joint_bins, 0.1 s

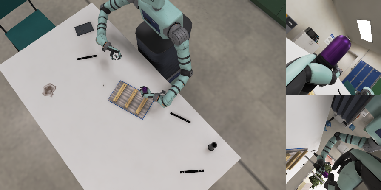R joints 39 44 -41 104 -65 52 4, 448 -7 162, 54 83 -13, -84 54 0, 2, tips 15 29 90, 15 51 91, 5 36 62. L joints 12 31 17 89 152 -88 32, 447 285 187, -19 -97 13, -98 17 -13, 0, tips 31 -53 87, 16 -28 62, 5 -27 61. Torso joints 221. Base. Camera 833 875 1909, -19 -29 -94, -76 65 -5

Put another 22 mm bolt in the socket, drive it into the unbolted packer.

128 128 128 128 128 128 128 6 128 128 128 128 128 128 128 128 128 128 128 128 128 128 128 128 0 128 128 128 128 128 128 128 129 128 128 128 128 128
